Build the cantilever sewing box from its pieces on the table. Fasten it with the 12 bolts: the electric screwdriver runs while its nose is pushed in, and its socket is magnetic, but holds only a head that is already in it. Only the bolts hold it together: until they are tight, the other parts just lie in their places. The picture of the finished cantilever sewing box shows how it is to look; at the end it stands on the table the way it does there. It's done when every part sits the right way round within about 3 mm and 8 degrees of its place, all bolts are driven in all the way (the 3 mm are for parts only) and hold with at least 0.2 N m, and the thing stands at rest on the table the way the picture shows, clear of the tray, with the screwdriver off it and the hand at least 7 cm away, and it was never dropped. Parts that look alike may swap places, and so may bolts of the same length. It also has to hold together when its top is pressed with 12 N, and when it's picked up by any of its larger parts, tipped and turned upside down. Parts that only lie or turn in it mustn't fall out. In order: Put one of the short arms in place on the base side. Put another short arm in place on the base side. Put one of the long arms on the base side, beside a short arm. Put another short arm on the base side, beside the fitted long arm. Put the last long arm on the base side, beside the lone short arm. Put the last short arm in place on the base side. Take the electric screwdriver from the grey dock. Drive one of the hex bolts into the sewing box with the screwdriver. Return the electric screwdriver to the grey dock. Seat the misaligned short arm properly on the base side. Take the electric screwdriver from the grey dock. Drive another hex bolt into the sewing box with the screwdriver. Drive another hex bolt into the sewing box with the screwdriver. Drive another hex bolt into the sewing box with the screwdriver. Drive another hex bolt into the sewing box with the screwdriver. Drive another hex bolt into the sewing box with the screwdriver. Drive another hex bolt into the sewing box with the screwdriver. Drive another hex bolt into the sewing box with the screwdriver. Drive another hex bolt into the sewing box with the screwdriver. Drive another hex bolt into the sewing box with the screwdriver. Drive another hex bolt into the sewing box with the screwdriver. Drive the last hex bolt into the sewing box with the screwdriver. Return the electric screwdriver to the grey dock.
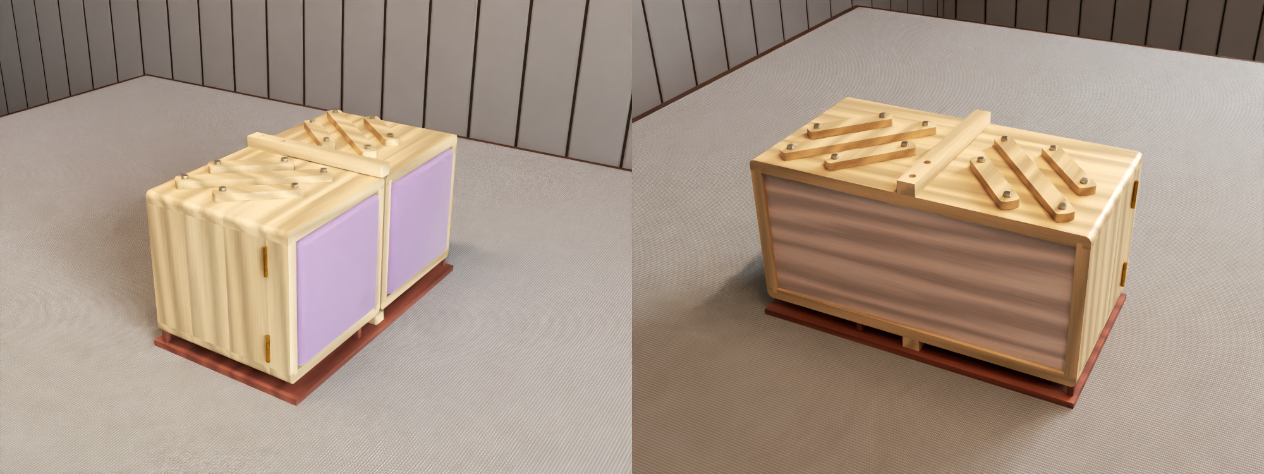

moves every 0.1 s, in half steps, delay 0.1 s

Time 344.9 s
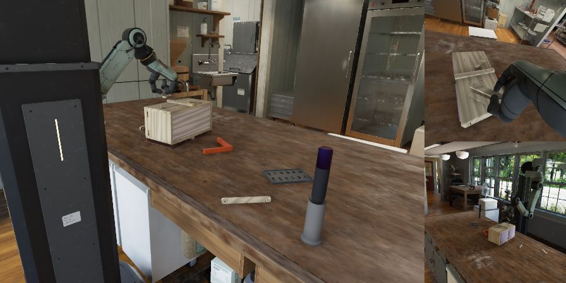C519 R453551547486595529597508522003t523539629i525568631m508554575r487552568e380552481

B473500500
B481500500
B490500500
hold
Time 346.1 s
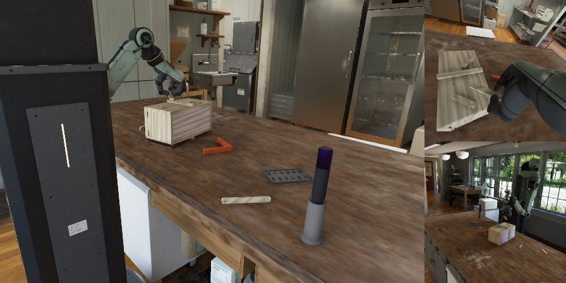C519 R460551539486595529597508522003t523539629i525568631m508554575r487552568e389552471

hold
hold
hold
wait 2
R500510500
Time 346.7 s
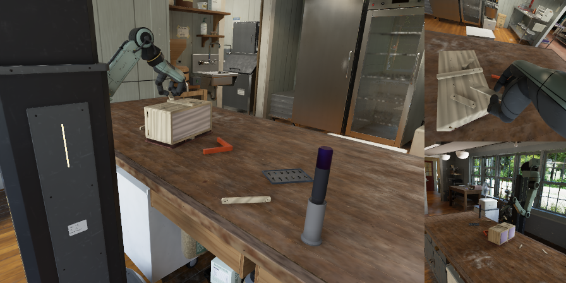C519 R460551539486595529597508522003t523539629i525568631m508554575r487552568e389552471

R499522497
R499530497
R501532498
R501524498
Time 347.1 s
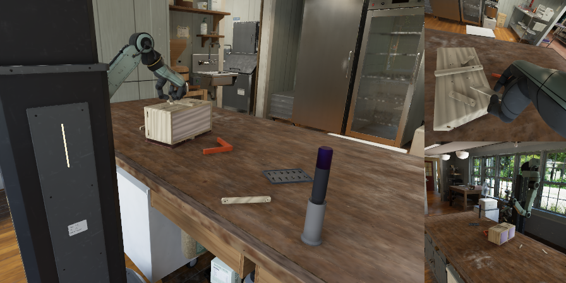C519 R460556539486595529597508522003t523539629i525568631m508554575r487552568e387553469

hold
hold
hold
hold
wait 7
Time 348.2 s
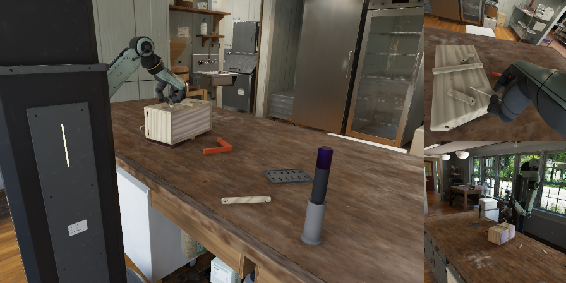C519 R460558538486595529597508522003t523539629i525568631m508554575r487552568e385553468

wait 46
R500502507t500504498i500496498m500500501
R498504515m500500502r500499501
R495506527
R493508538i501497499m500500502
R493510545500498500500r500500501
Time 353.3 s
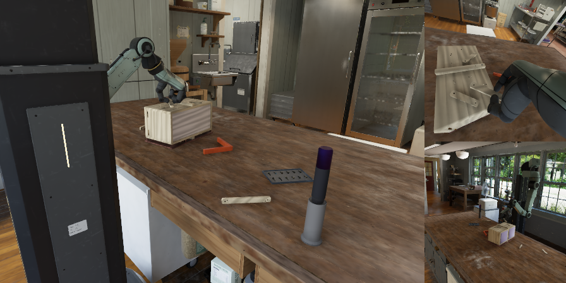C519 R460559542486595529597508522003t523539629i524568631m508554577r487551568e386553469

R492510547t501503499
R493510545m500500501r500499501
R491510541r500499501
R492512532i500497498
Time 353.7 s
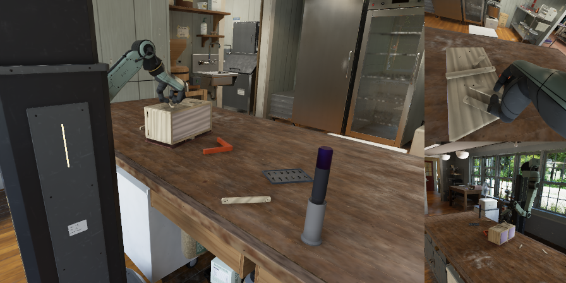C519 R458561552486595528597508523003t523539628i525568631m508554578r487551569e387552473

R495510520m500500501r500500501
R497508512
R499504506
R499502502
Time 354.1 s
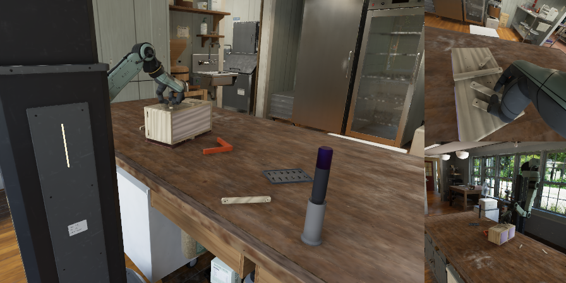C519 R457564557486595528597508523003t523539629i524568631m508554579r487550571e387552475

hold
hold
hold
Rt500503499
hold
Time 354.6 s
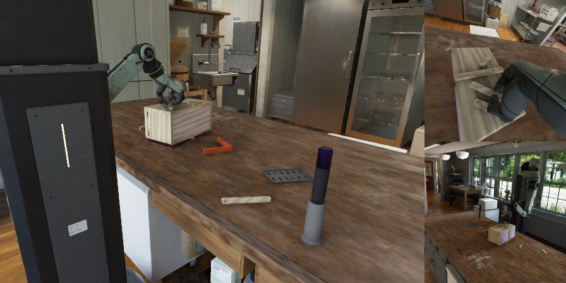C519 R457564558486595528597508523003t523539629i524568631m508554579r487550571e387552475

hold
hold
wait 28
R502500501500498500500
R503500502500496500500
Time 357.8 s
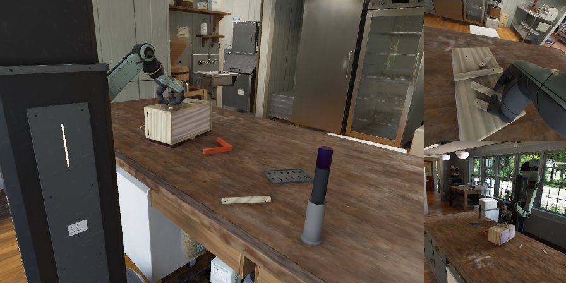C519 R457564558486595528597508523003t523539629i524568631m508554579r487550571e387552475

hold
R500500500
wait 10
Rt499504499
hold
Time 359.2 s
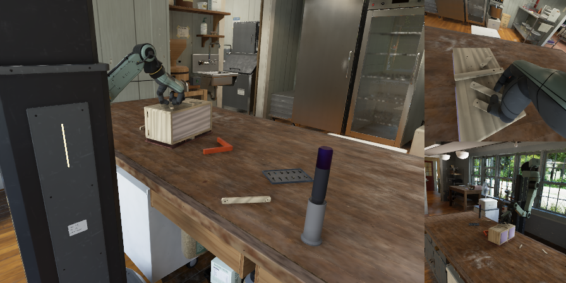C519 R457564558485595528597508525003t523539629i524568631m508554579r487550571e388552475

hold
Rt500503498
hold
hold
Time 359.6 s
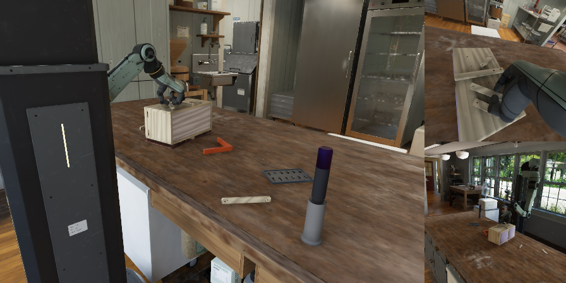C519 R457564558485595528597508525003t522539629i524569631m508554579r487550571e388552475

hold
hold
Rt501503499
hold
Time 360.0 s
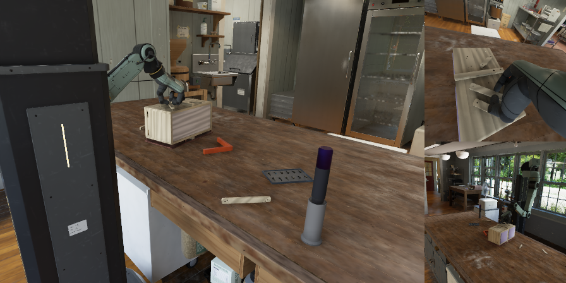C519 R457564558485595528597508525003t522539629i524569631m508554579r487550571e388552475

hold
hold
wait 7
R500504500
R500510500e498510499
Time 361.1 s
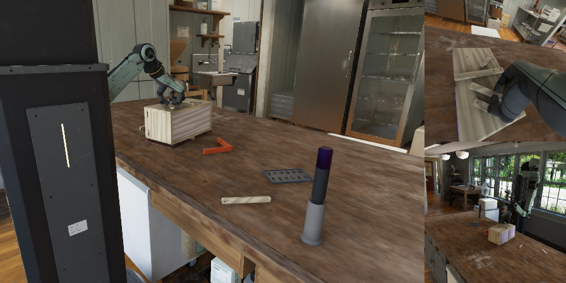C519 R457564558485595528597508525003t522539629i524568631m508554579r487550571e388552475

R500508500
hold
hold
hold
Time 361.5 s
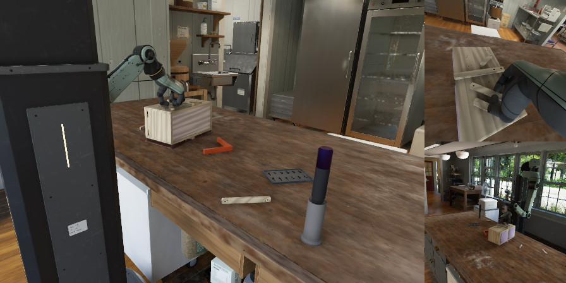C519 R457565558485595528597508525003t523539629i524568631m508554579r487550571e388553475

hold
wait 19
Ri500497499
hold
hold
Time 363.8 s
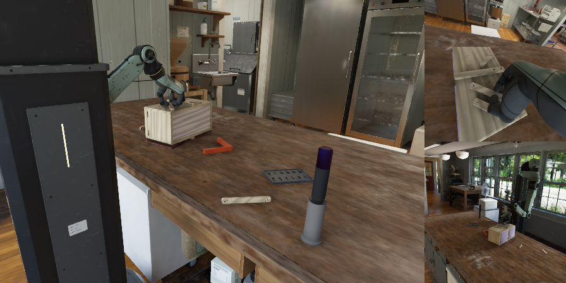C519 R457565558485595528597508525003t523539629i524568631m508554579r487550571e387553475

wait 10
R500498500
R500496500
R500496500
hold
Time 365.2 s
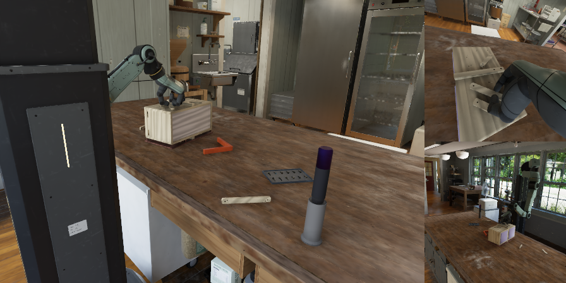C519 R457565558485595528597508525003t523539629i524568631m508554579r487550571e388553475

hold
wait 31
R498500499500504500500
R497500501500508500500
hold
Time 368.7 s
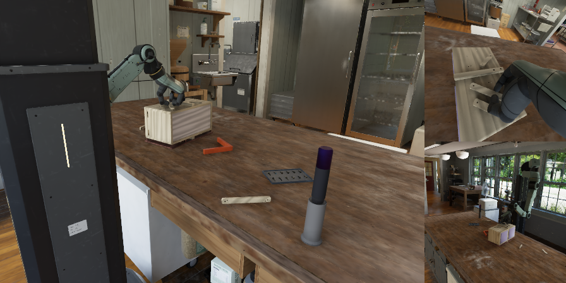C519 R457565558485595528597508523003t523539629i524568631m508554579r487550571e388553475

R500498500500502500500
R500498500
hold
hold
hold
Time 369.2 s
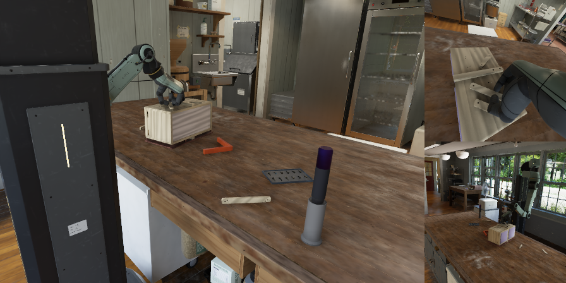C519 R457565558486595529597508521003t523539629i524568631m508554579r487550571e387553475

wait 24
R500502500
R500506500
R498506499
hold
R500500500
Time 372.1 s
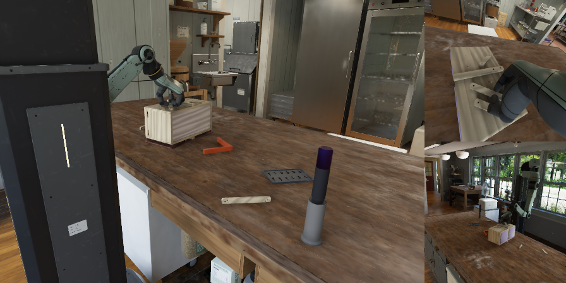C519 R457566558486595529597508521003t523539629i524568631m508554579r487550571e387553475

hold
hold
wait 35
Rt500502499i500499499
Rt500499500i500501500
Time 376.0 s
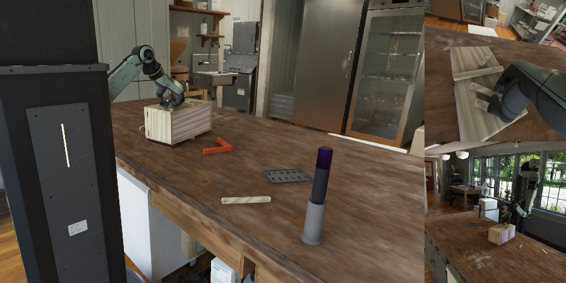C519 R457566558486595529597508521003t523539629i524568631m508554579r487550571e387553475

hold
Ri500501500
Rt500498500i500503500m500500502r500500501
Rt500496500i499507500m500499505r500499505
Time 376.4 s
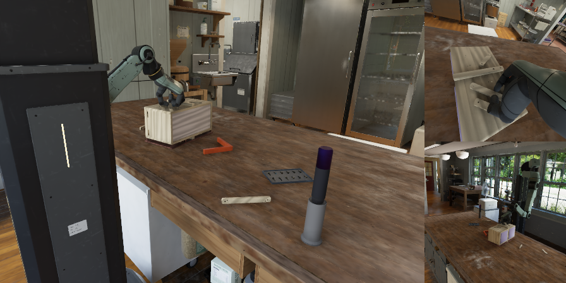C519 R457566558486595529597508521004t523538629i524570631m508554580r487550571e387553475

Rt500498500m500499506r500499506
Rm500499506r500499506
Rt500502500i500501499m500500505r500499504
hold
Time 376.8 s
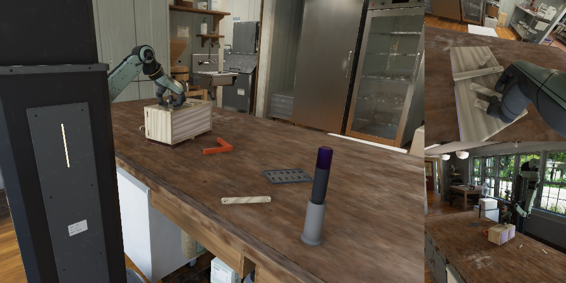C519 R457566558486595529597508521009t522536629i523576631m508552587r487549577e387553475

hold
Rr500500501
R500496500m500500501
R500492500
R496488500
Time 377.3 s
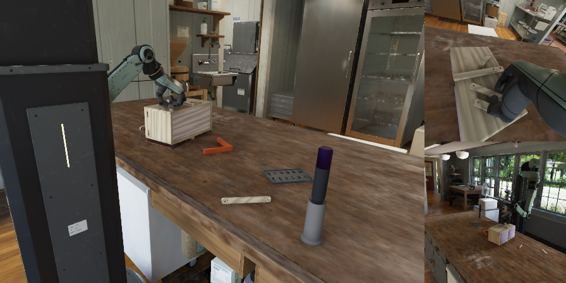C519 R457565558486595529597508521008t522537629i524576630m508552589r487548580e387553475

R491486499
R485490498501498498500
R480494495
R478500493500498500500
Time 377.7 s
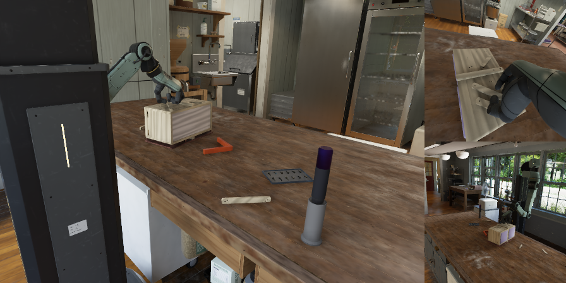C519 R454563558487595529597507522008t522537629i524576630m508552590r487548580e387553475

R483506497
R489510498
R496510500
R500508500
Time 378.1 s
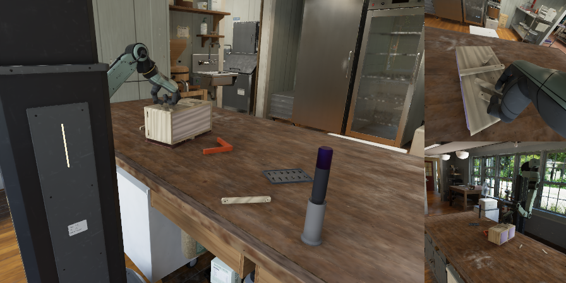C519 R451564557487595529597507522008t522537629i524576630m508552590r487548580e384554473

R500506500
Ri500500501
hold
hold
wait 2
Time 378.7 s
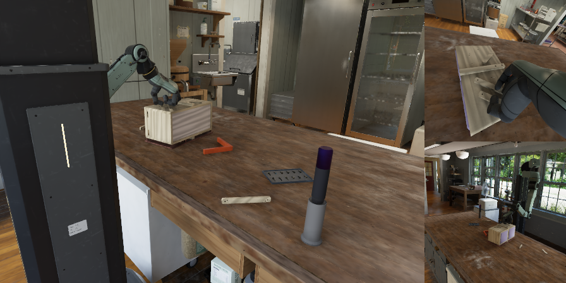C519 R451565557487595529597507522007t522537629i524576630m508552590r487548580e384554472

hold
hold
hold
R498506499
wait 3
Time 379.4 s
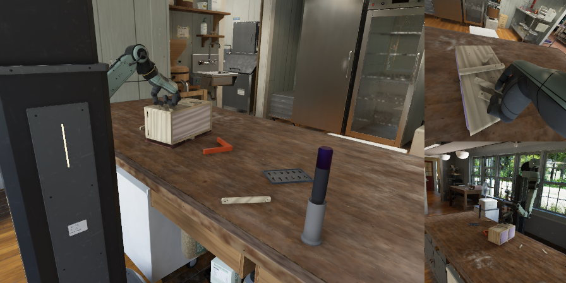C519 R451565557487595529597507522007t522537629i524575630m508552590r487548580e384554472

hold
hold
Ri499500501
R499506502
hold
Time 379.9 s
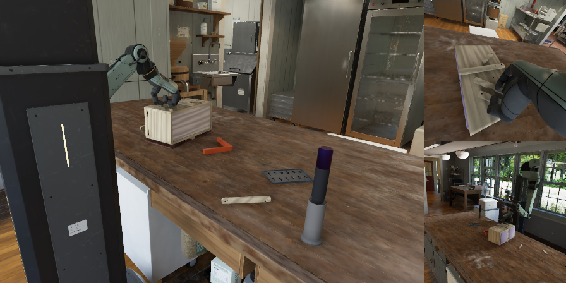C519 R451565557487595529597507522007t522537629i524575630m508552590r487548580e384554472

hold
R496508502
Ri500501501
hold
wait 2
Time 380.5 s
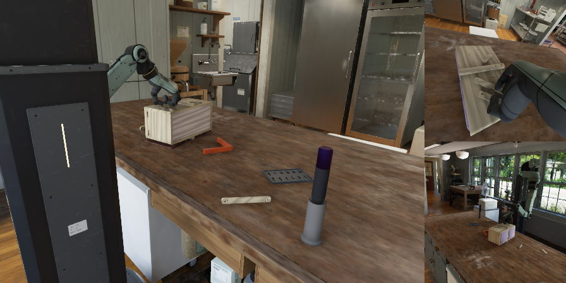C519 R451565557487595529597506522007t523537628i524575630m508552590r487548580e383554472

R499504502
R499498502
R499490497
R504480490
R514472471498500496500
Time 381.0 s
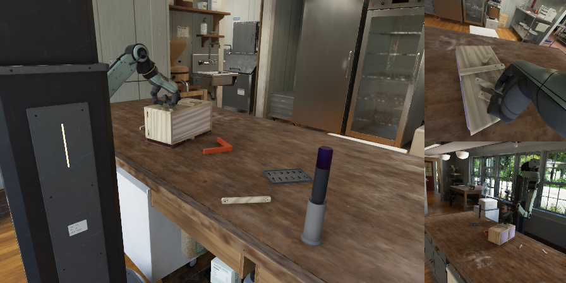C519 R451564557487595529597507522008t523537629i524576631m508552590r487548580e384554472

R526470448497500493500t500499500
R533474436496498491500
R535482432496498491500
R528490444495500492500
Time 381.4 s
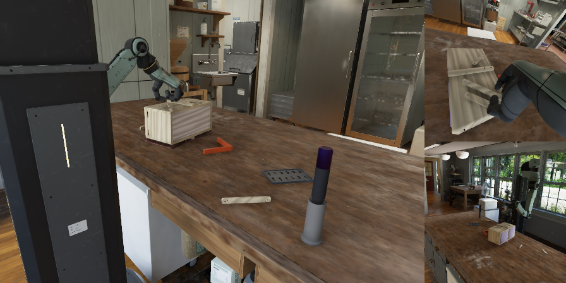C519 R456558547491596527597503523008t522537628i524576631m508552590r487548580e384554470

R517492461
R508496479498502496500
R504498493
hold
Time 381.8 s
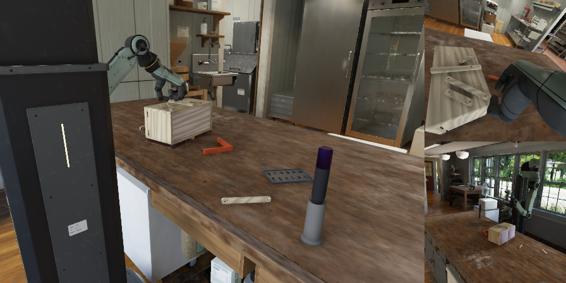C519 R461556537495597525597499522008t522537628i524576631m508552590r487548580e384555467

hold
hold
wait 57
R496500502t500498500i500502499
R488500516500504500500
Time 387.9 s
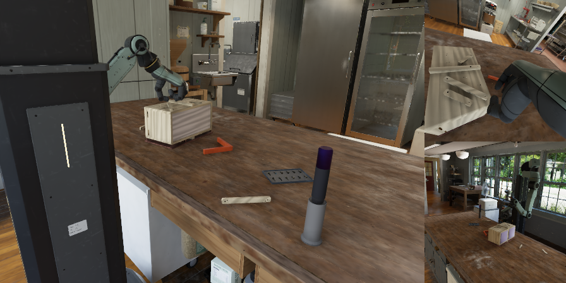C519 R461556537495597525598499522008t522537628i524576631m508552590r487548580e384555468

R475498532500510500500
R458500552499516502500t500497500i499503500
R442502567499520502500
R436502573500522500500
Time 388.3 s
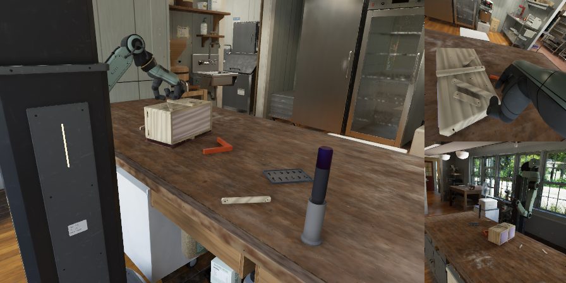C519 R455556544497597525599500515012t522534628i523578630m508552590r487548580e383554470

R435502575500522500500
R435502575500522500500
R433500576500522500500
R432500578502522501500
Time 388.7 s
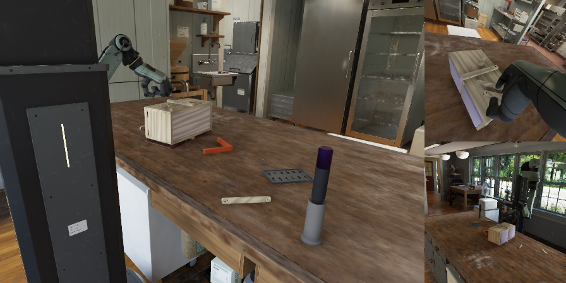C519 R441556560502597525600499497015t522532628i523580630m508552590r487548580e381553479

R436502576501522503500
R437504574499522502500
R436504573499522502500
R440516566502520501500
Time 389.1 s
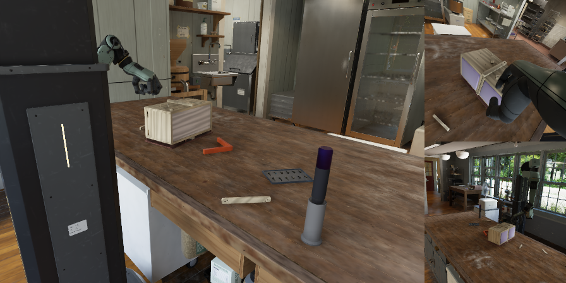C519 R427557577507597525598498479015t522532628i523580630m508552590r487548580e378549494

R449534555502516501500
R460558541499512502500
R471576531501508503500
R479590522502506501500
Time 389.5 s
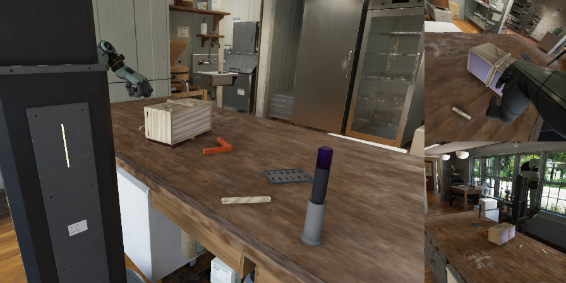C519 R415565590510597523594498466015t522532628i523580630m508552590r487548580e374544504

R482592517502506501500
R483590515502506501500
R482586517502506501500
R487566513
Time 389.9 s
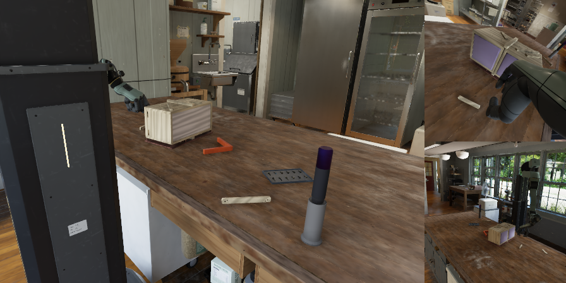C519 R411585595511597523592499461015t522532628i523580630m508552590r487548580e373544505

R492542509500502500500
R496522502
hold
hold
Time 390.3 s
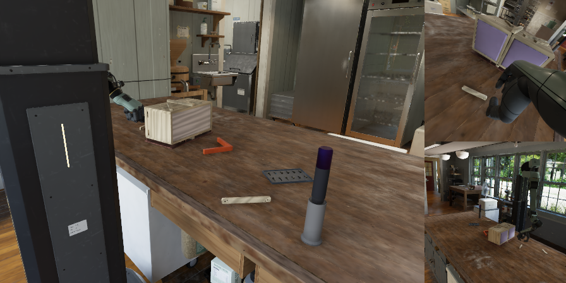C519 R409596597512597523591498459015t522532628i523580630m508552590r487548580e372543507

hold
hold
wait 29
R502500504
R511508528
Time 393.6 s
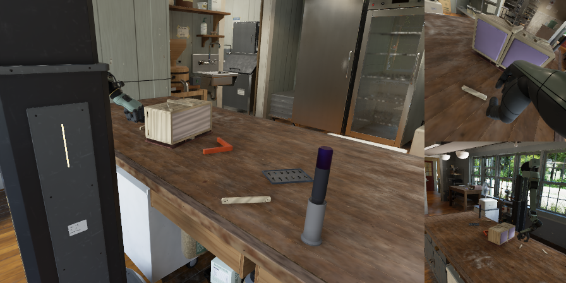C519 R409596597512597523591499459015t522532628i523580630m508552590r487548580e372543506

R521518553
R523522557
R517524548
R508522529
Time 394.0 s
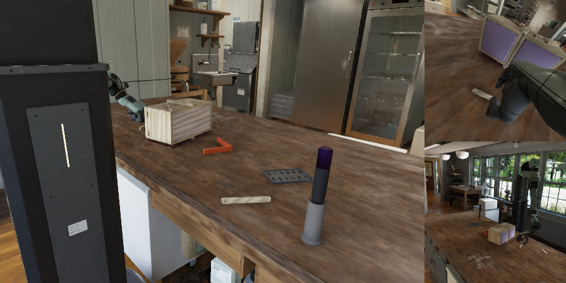C519 R413599606512597523591499459015t522532628i523580630m508552590r487548580e373537516

R502518508502500501500
R497514501
R493512503
R489508507
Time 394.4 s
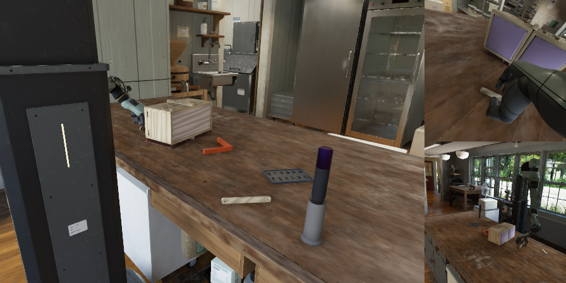C519 R414603609511597523591499459015t522532628i523580630m508552590r487548580e374533521

R486506508
R483502508
R481500507
R486484503
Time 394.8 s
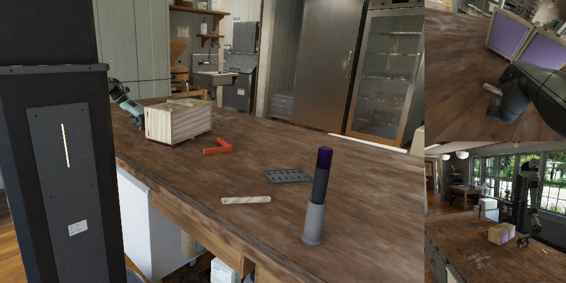C519 R411605611511597523591499459015t522532628i523580630m508552590r487548580e373532523

R492470497
R493468477
R489472453
R489478446
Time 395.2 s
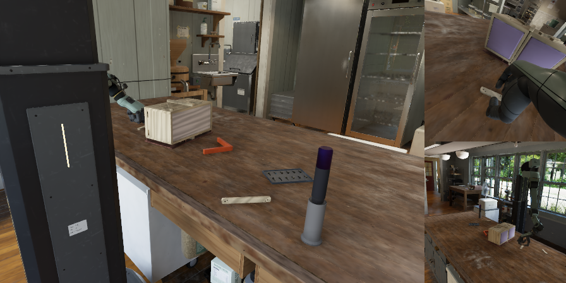C519 R408600610511597523591499459015t522532628i523580630m508552590r487548580e372534520

R491484454
R492490467
R496496483
hold
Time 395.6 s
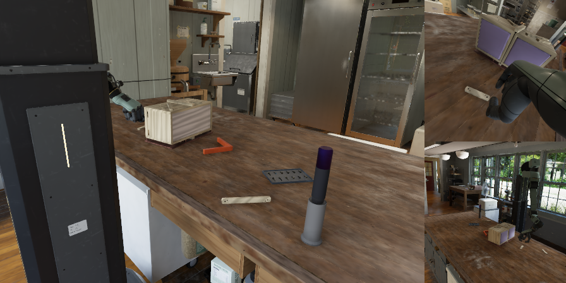C519 R406596600511596524591500459015t522532628i523580630m508552590r487548580e371542509

hold
hold
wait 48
R503500499497498501500
R517500503492490502500
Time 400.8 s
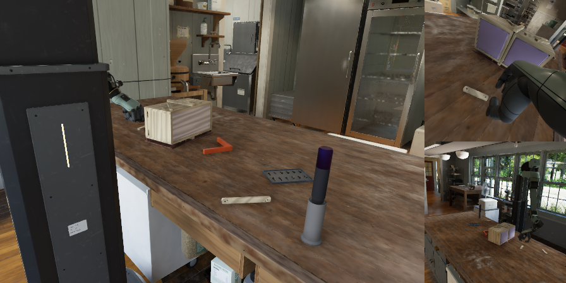C519 R406596599511597523591499459015t522532628i523580630m508552590r487548580e371542509

R530500509485480502500
R538500512480474502500
R540498511480472502500
R539496510478472501500
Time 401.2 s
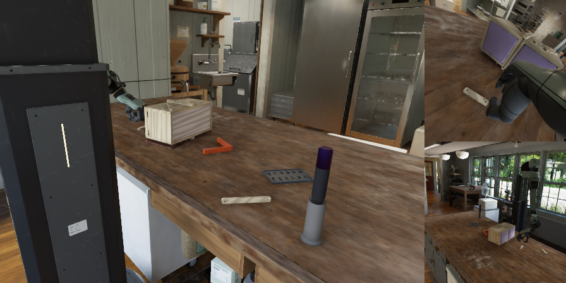C519 R412596600507599514596497472015t522532628i523580630m508552590r487548580e374540511

R538496512478472498500
R538498514479472496500
R538502514479474496500
R538502512480474495500
